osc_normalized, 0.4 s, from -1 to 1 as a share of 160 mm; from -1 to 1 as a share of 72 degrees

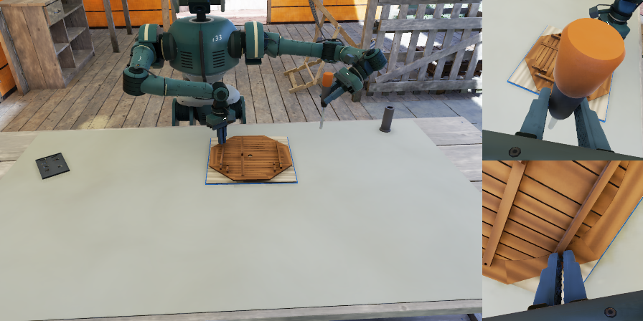R 324 66 40, 0 0 -100, 62 -79 0, 5. L 406 442 247, 13 -79 -60, -99 -17 1, 29. Base. Camera 1610 95 793, -83 3 -55, 5 100 -1

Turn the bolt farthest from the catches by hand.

[-0.001, 0.000, 0.000, 0.000, 0.000, 0.121, 1.00, 0.000, 0.000, 0.000, 0.000, 0.000, 0.000, 1.00, 0.000, 0.000, 0.000]
